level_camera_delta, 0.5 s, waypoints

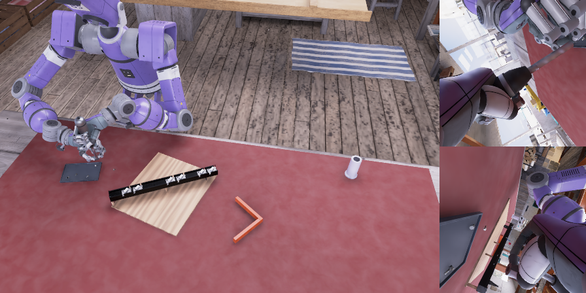R -476 1002 955, 53 26 -81, 84 0 55, 0, tips 18 40 106, 19 50 107, 7 45 64, -11 42 57. L -493 877 885, -21 26 -94, 97 -8 -24, 0, tips 36 -65 102, 20 -36 70, 5 -35 69, -9 -32 65. Base. Camera 1082, 0 70 72, 100 1 0

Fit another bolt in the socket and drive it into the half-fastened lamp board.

R500501500t500504498i501499499m500500500r500500500 L499501500501500500500t498495497i501493485m501492489r499489487 B500500500
